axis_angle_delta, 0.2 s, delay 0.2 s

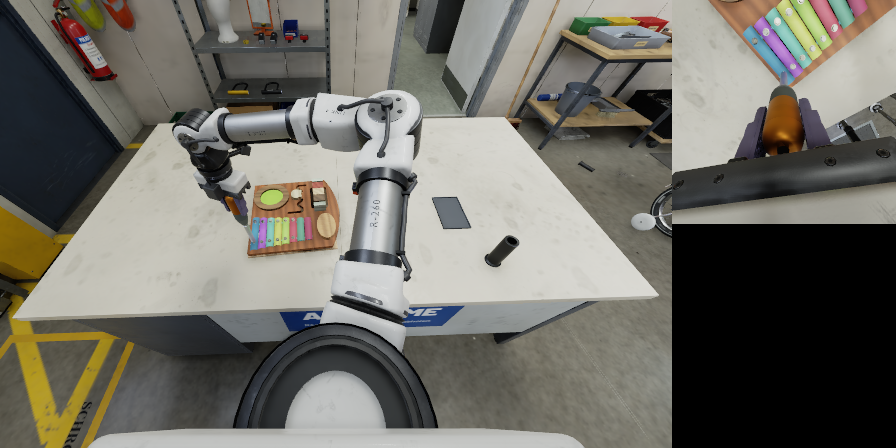R 680 261 195, 1 -1 -100, -34 -94 1, 34. Base. Head 0 52. Camera 244 -1 683, 62 0 -79, 0 -100 0

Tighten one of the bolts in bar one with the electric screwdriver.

position: 0.0 0.0 0.0; rotation: 0.63 0.77 -0.03 0.6; gripper: 0.0
base: 0.0 0.0 0.0
head: -0.1 0.0
